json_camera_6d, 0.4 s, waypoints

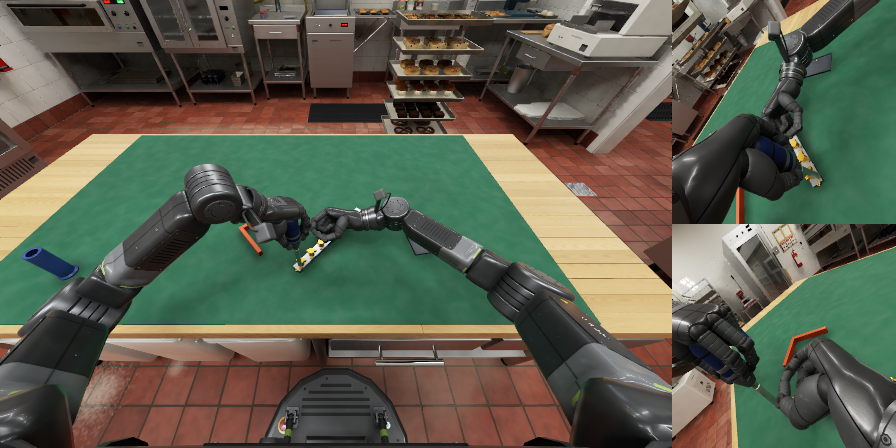R -58 37 588, -73 67 -16, -65 -58 50, 0, tips 18 43 107, 19 51 108, 7 45 64, -11 43 57, -22 42 52. L -98 34 531, 2 66 75, -71 54 -45, 23, tips 22 -26 124, 24 -64 125, 6 -64 125, -10 -43 56, -22 -42 50. Base. Head 0 46. Camera 589, 0 -65 -76
{"right": {"position": [-0.058, 0.037, 0.588], "rotation": [-0.238, -0.464, -0.853, -0.646, -0.580, 0.496], "gripper": 0.000, "thumb": [0.018, 0.043, 0.107], "index": [0.019, 0.051, 0.108], "middle": [0.007, 0.045, 0.064], "ring": [-0.011, 0.043, 0.057], "little": [-0.022, 0.042, 0.052]}, "left": {"position": [-0.098, 0.034, 0.531], "rotation": [0.706, 0.520, -0.481, -0.708, 0.542, -0.453], "gripper": 0.023, "thumb": [0.022, -0.026, 0.124], "index": [0.024, -0.064, 0.125], "middle": [0.006, -0.064, 0.125], "ring": [-0.010, -0.043, 0.056], "little": [-0.022, -0.042, 0.050]}, "base": [0.000, 0.000, 0.000], "head": [0.000, 0.797]}

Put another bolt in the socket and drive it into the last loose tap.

{"right": {"position": [-0.058, 0.037, 0.588], "rotation": [-0.238, -0.464, -0.853, -0.646, -0.580, 0.496], "gripper": 0.000, "thumb": [0.020, 0.057, 0.097], "index": [0.022, 0.038, 0.099], "middle": [0.007, 0.045, 0.064], "ring": [-0.011, 0.043, 0.057], "little": [-0.021, 0.042, 0.052]}, "left": {"position": [-0.098, 0.040, 0.542], "rotation": [0.706, 0.520, -0.480, -0.708, 0.542, -0.453], "gripper": 0.008, "thumb": [0.020, -0.059, 0.111], "index": [0.021, -0.049, 0.120], "middle": [0.006, -0.049, 0.118], "ring": [-0.010, -0.043, 0.056], "little": [-0.022, -0.042, 0.050]}, "base": [0.000, 0.000, 0.000], "head": [0.000, 0.797]}
